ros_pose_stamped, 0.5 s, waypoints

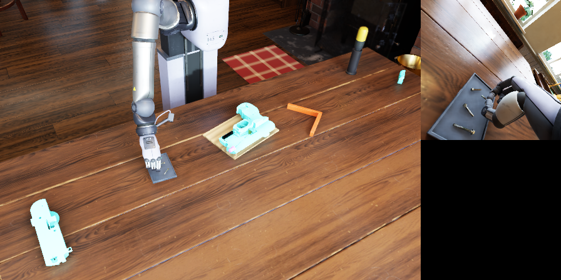R 469 -426 17, 0 0 -100, 96 -29 0, 0, tips 15 34 90, 16 45 91, 5 37 54, -8 36 48. Base. Camera 1268 -709 884, -64 38 -67, 51 86 1
pose: {position: {x: 0.4695, y: -0.4260, z: 0.0170}, orientation: {x: 0.803, y: 0.595, z: 0.000, w: 0.002}}
gripper: {position: 0.0000}
thumb: {thumb_x: 0.0150, thumb_y: 0.0339, thumb_z: 0.0897}
index: {index_x: 0.0163, index_y: 0.0446, index_z: 0.0910}
middle: {middle_x: 0.0053, middle_y: 0.0373, middle_z: 0.0538}
ring: {ring_x: -0.0084, ring_y: 0.0355, ring_z: 0.0480}
base: {forward: 0.0000, left: 0.0000, turn_left: 0.000}

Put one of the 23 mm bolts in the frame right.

pose: {position: {x: 0.4697, y: -0.4253, z: 0.0574}, orientation: {x: 0.803, y: 0.596, z: 0.000, w: 0.001}}
thumb: {thumb_x: 0.0157, thumb_y: 0.0370, thumb_z: 0.0884}
index: {index_x: 0.0169, index_y: 0.0409, index_z: 0.0889}
middle: {middle_x: 0.0052, middle_y: 0.0380, middle_z: 0.0528}
ring: {ring_x: -0.0084, ring_y: 0.0365, ring_z: 0.0472}
base: {forward: 0.0001, left: 0.0000, turn_left: 0.000}
